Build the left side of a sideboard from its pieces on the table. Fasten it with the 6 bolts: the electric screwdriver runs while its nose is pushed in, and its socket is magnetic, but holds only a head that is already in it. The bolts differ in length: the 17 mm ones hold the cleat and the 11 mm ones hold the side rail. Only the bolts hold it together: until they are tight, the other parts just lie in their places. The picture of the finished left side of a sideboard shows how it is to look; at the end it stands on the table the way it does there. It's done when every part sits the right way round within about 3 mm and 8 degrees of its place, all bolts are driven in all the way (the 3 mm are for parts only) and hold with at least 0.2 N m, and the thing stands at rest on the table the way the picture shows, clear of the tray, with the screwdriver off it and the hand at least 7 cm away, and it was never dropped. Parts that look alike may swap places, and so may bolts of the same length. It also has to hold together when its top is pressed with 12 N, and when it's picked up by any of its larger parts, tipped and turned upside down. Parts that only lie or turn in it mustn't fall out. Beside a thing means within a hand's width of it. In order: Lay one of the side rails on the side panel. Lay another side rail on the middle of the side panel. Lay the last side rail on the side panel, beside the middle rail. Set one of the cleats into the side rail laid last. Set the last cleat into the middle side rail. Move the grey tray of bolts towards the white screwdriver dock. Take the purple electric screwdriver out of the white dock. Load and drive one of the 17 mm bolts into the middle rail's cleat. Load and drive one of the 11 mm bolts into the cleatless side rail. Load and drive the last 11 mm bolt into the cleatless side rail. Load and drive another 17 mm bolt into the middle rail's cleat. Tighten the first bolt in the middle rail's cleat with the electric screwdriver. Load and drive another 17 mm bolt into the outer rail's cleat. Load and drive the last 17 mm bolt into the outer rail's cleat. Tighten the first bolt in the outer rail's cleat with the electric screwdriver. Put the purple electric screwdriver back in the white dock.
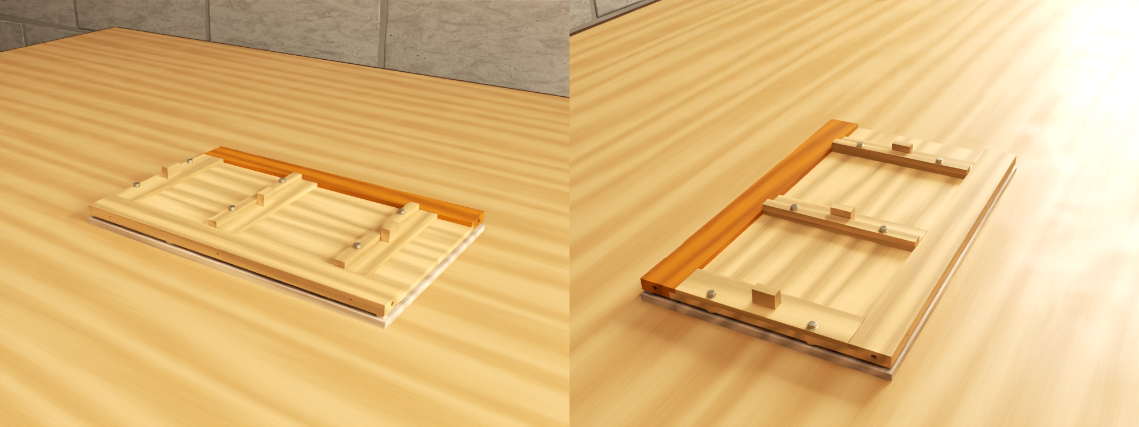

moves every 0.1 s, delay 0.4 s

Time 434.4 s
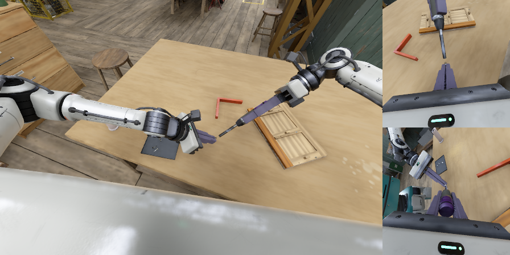C557 R551600324428566478540565565030e622550268 L525623315566572522531500405002e408555302

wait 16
L502498501
L505496501
R500500499 L505495501500500501500
R501500499 L504496502
L503497502
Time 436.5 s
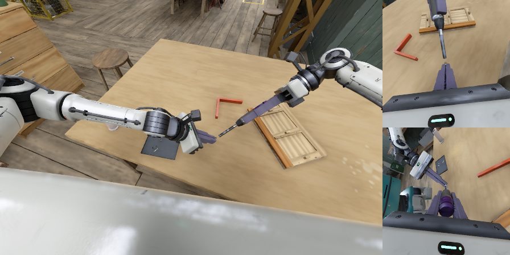C557 R550600324428566478540565565030e622550268 L525622316566572522531500405002e408555303

L503498501
L503498501
L503498502
hold
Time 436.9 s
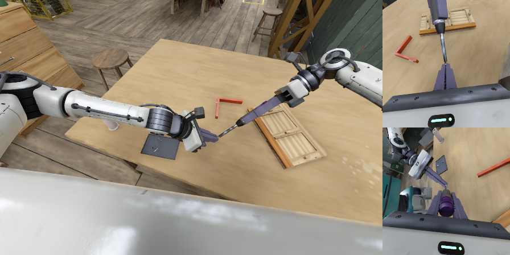C557 R551600324428566478540565565030e622550267 L527621316565572522531500405002e410554304

L503499502
L503498501499500501500
L502497500499500504500
L501496500498501508500
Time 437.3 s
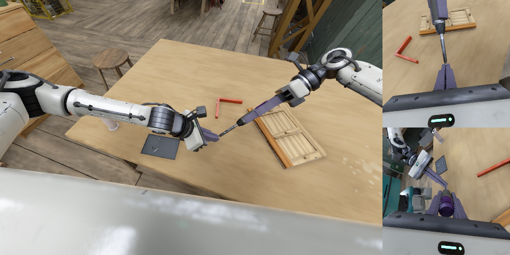C557 R551600324428566479540565565030e622550267 L528621317565573521531500405002e411553304

R498502498499500499500 L501496501497501510500
R498502499494505498500 L501496501497500509500
R498501498487511496500 L501496501498500507500
R498501499482516494500 L502496501499500504500
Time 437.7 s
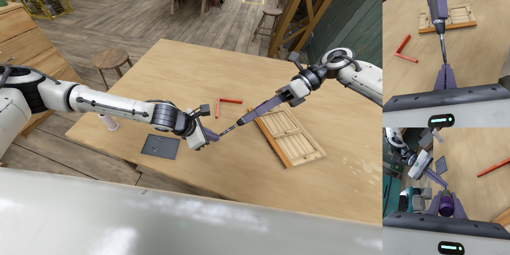C557 R551600324428566479540565565030e623550267 L528621317559578519531500405002e415549307

R499501499479519493500e501492502
R499502499477520493500
R498502499477521493500 L502496500
R497501499477521492500
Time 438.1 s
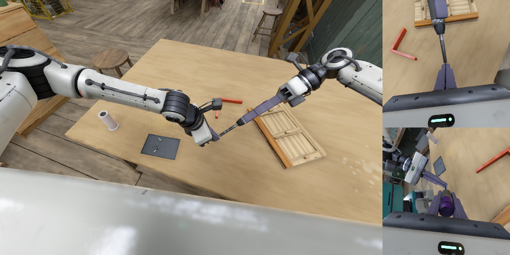C557 R551600324428567479553571546030e623549267 L528620317549586516531499405001e422544310

R498502499477521492500 L503497500
R498502499477521492500 L503497501
R498501499477521493500 L503496501
R498501498477521493500 L503495502
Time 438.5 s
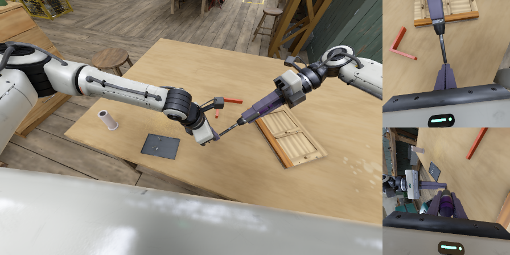C557 R551599324429567479568573501030e623545268 L528619316549586516531500405001e422543311

R498502498478521493500 L503495502
R498502499485514495500
L503496501
hold
